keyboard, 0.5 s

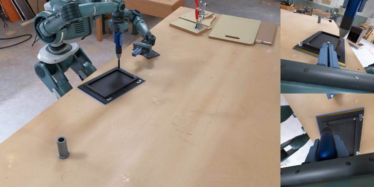R -107 793 1626, -1 100 -1, 78 0 -63, 35. L -16 899 1683, -48 2 -88, -88 0 48, 2. Base. Camera 991, 1 58 82, 100 -2 0

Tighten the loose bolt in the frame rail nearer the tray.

R> f6 x35 L> z3
